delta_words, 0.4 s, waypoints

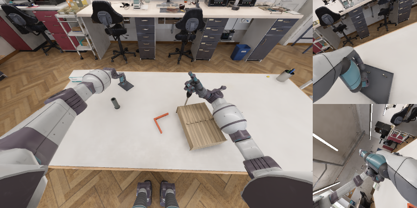R 171 444 425, -76 -29 -59, -56 -17 81, 0, tips 86 116 98, 31 48 92, 7 38 76. L -325 747 812, 18 98 0, 8 -2 -100, 2, tips 24 -43 133, 27 -75 136, 8 -55 93. Base. Camera 762, 0 81 59, 100 0 0

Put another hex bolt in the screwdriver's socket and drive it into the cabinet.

R down 1 tipaway 0t497502501i501501496m501503497 L near 1 close 1t500500500i501500500m500500500
